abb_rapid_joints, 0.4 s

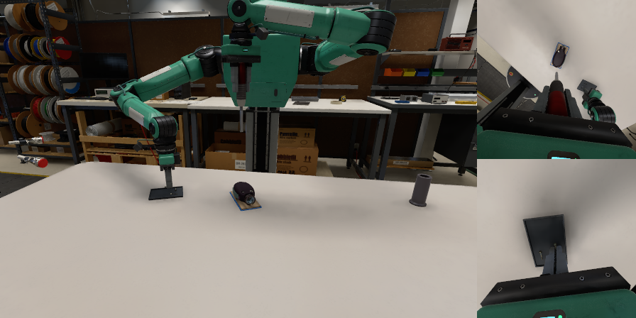R joints 53 53 -75 106 -115 80 117, 518 -281 788, 0 1 -100, -90 -43 -1, 2. L joints 98 16 -81 103 -80 99 -54, 492 -26 1122, 0 0 -100, 61 -79 0, 30. Torso joints 657. Base. Camera 1291 103 1170, -93 -16 -33, -17 99 0
T_ROB_R: MoveAbsJ [52.6,53.2,-75.3,106.3,-115.4,80.4,116.6], vmax, fine, tool0;
T_ROB_R: g_MoveTo 1.8;
T_ROB_L: MoveAbsJ [97.8,15.7,-81.3,102.7,-80.4,99.0,-53.9], vmax, fine, tool0;
T_ROB_L: g_MoveTo 29.7;
Set_torso [656.7];
Set_base [0.0,0.0,0.0];

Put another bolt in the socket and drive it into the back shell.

T_ROB_R: MoveAbsJ [53.6,58.0,-71.3,109.3,-103.2,74.4,89.6], vmax, fine, tool0;
T_ROB_R: g_MoveTo 0.0;
T_ROB_L: MoveAbsJ [97.8,15.7,-81.2,102.7,-80.3,99.1,-53.8], vmax, fine, tool0;
T_ROB_L: g_MoveTo 0.0;
Set_base [-0.1,0.1,0.0];
